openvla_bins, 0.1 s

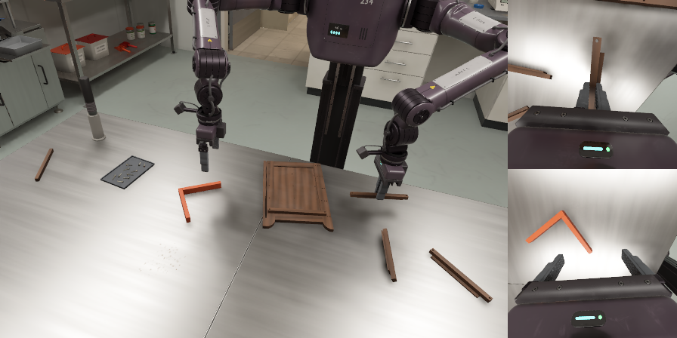R -130 -39 1073, -5 79 61, 17 -59 79, 110. L 368 72 1046, -5 80 60, 3 -60 80, 11. Base. Camera 1490, 4 -80 -60

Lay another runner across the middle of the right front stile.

128 128 128 128 128 128 255 111 124 132 128 128 128 0 128 128 128
